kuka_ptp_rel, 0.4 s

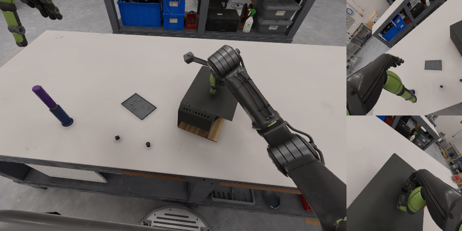R joints 51 12 -42 93 10 -103 55, 575 -102 155, 2 -1 -100, 95 -32 3, 13, tips 18 27 106, 17 67 108, 6 43 74, -10 40 66, -21 39 59. L joints -6 119 37 110 106 -74 37, 416 323 440, 0 0 -100, -100 0 0, 96, tips 15 12 123, 21 -106 124, 4 -106 125, -13 -107 122, -28 -104 102. Torso joints 394. Base. Head 6 53. Camera 96 10 595, 60 6 -80, 11 -99 0

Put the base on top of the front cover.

R: PTP_REL {A1 -0.69, A2 0.00, A3 -0.26, A4 -0.33, A5 -0.42, A6 0.87, A7 0.25}
R: GRIP(12.4)
R: SET_thumb({thumb_x -0.1, thumb_y 1.1, thumb_z -0.1})
